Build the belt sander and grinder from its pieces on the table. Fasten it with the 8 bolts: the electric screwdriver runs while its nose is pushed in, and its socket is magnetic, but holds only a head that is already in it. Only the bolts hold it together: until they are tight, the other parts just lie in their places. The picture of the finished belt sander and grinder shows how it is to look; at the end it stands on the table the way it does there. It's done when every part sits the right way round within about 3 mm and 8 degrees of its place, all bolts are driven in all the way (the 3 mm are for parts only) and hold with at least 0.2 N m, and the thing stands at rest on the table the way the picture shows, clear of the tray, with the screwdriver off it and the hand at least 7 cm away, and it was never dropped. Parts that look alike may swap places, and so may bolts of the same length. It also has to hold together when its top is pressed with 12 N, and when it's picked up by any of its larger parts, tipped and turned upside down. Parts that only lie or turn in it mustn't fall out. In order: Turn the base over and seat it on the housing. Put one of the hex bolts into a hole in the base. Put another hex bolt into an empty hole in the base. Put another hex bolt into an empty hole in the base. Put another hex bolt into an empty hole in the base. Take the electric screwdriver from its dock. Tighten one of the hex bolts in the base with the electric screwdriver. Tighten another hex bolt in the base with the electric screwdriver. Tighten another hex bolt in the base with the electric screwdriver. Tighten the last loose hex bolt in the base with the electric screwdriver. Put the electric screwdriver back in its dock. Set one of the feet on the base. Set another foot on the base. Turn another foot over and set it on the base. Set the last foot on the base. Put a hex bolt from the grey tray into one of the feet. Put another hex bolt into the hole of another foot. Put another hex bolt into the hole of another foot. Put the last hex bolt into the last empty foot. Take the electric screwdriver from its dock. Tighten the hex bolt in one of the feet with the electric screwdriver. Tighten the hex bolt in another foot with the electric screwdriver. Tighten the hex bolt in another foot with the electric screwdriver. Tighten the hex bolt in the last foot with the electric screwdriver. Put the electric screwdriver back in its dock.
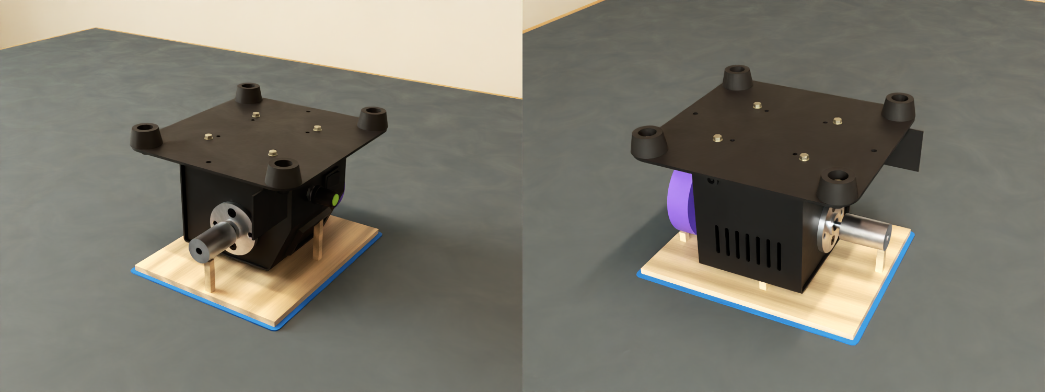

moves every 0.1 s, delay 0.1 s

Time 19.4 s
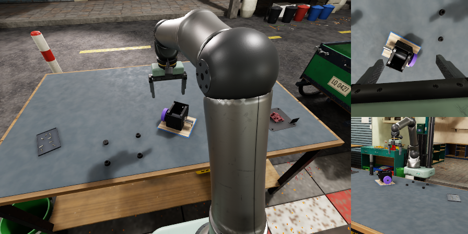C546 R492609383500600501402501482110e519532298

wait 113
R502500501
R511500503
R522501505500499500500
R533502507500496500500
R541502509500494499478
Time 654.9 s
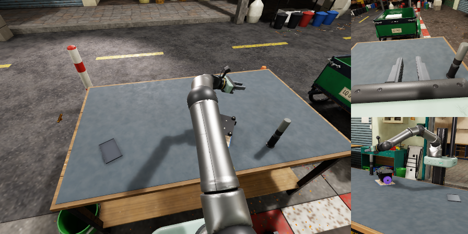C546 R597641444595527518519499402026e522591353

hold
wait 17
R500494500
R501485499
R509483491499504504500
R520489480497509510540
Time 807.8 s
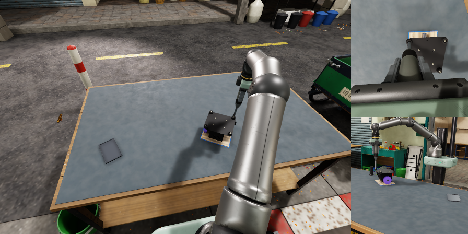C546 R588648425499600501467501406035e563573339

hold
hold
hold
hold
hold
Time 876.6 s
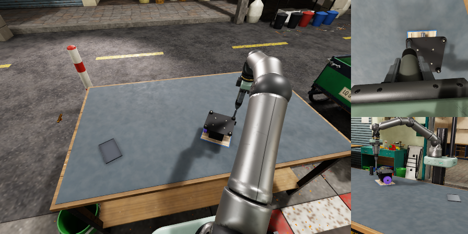C546 R588649423498600501467500406035e563572339

R500497500
R500496500
R500495500
hold
hold
hold
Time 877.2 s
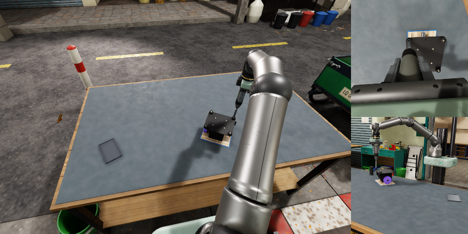C546 R588648424498600501467501406035e563572338

hold
hold
hold
hold
hold
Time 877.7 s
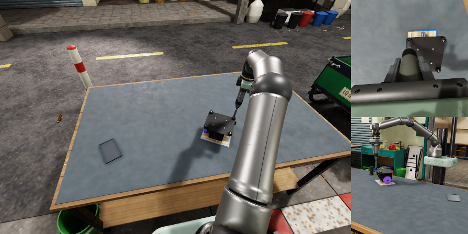C546 R588648424498600501467501406035e563572339

hold
hold
hold
hold
hold
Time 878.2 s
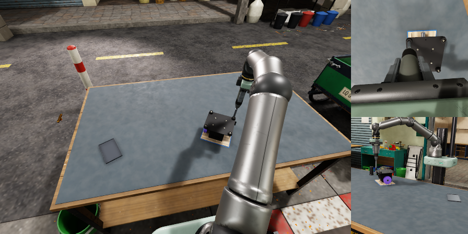C546 R588648424498600501467501406035e563572339

hold
hold
hold
hold
hold
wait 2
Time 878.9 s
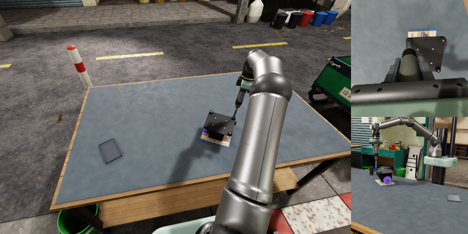C546 R588648424498600501467501406035e563572339

hold
hold
hold
hold
hold
hold
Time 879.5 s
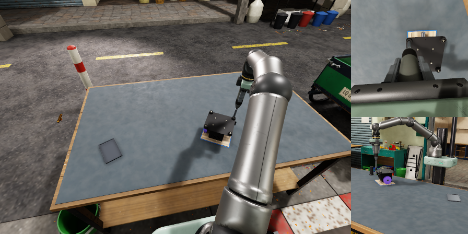C546 R588648424498600501467501406035e563572339

hold
hold
hold
hold
hold
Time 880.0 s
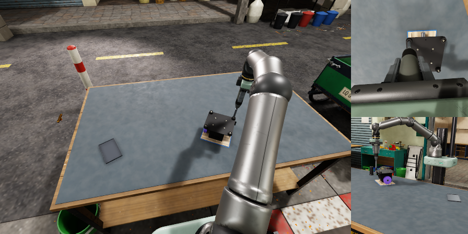C546 R588648424498600501467501406035e563572339

hold
hold
hold
hold
hold
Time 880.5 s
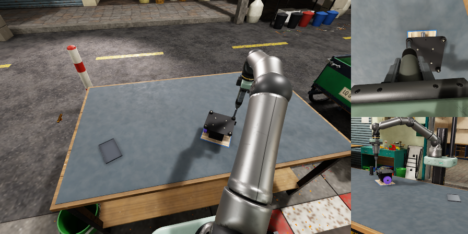C546 R588648424498600501467501406035e563572339

hold
hold
hold
hold
hold
hold
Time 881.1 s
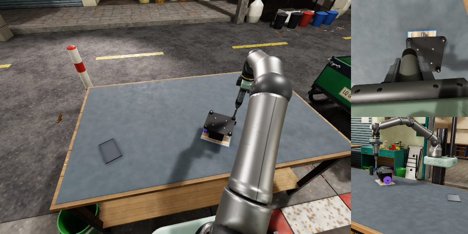C546 R588648424498600501467501406035e563572339

hold
hold
hold
hold
hold
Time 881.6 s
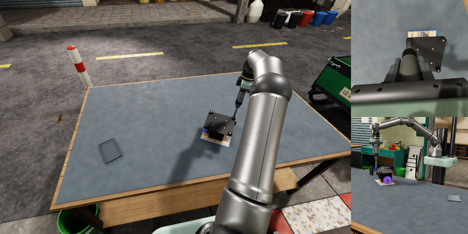C546 R588648424498600501467501406035e563572339

hold
hold
hold
hold
hold
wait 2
